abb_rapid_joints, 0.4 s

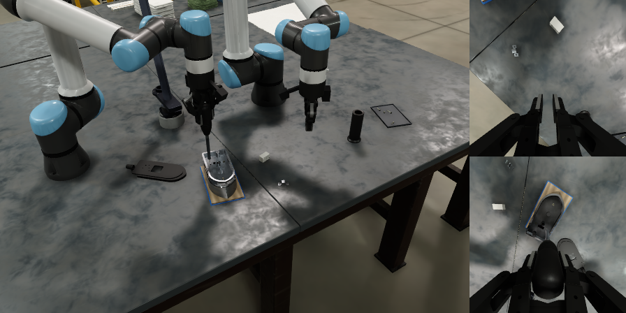R joints 38 3 104 106 90 23, 372 -12 235, 0 -2 -100, 25 -97 1, 35. L joints 1 -1 118 117 90 56, 501 280 172, 0 0 -100, -82 58 0, 16. Camera 1306 -400 865, -70 36 -62, 49 87 -5
T_ROB_R: MoveAbsJ [37.6,2.9,103.6,106.1,90.3,22.9], vmax, fine, tool0;
T_ROB_R: g_MoveTo 35.5;
T_ROB_L: MoveAbsJ [0.8,-1.1,117.7,116.7,90.0,55.7], vmax, fine, tool0;
T_ROB_L: g_MoveTo 16.0;

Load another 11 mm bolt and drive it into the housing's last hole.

T_ROB_R: MoveAbsJ [37.8,3.3,104.4,107.4,90.3,23.1], vmax, fine, tool0;
T_ROB_R: g_MoveTo 0.0;
